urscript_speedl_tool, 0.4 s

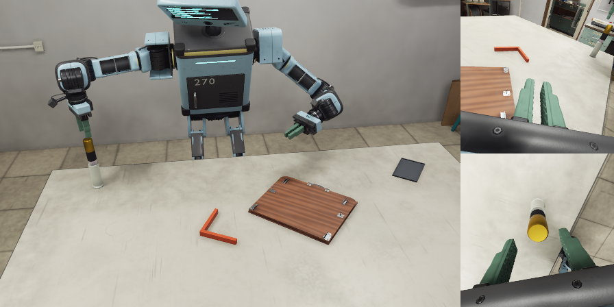R -565 745 1411, 1 100 -1, -59 1 81, 60. L 204 810 1457, -79 23 -57, -59 0 81, 11. Base. Camera 995, -2 52 85, 100 3 0

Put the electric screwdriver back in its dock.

halt
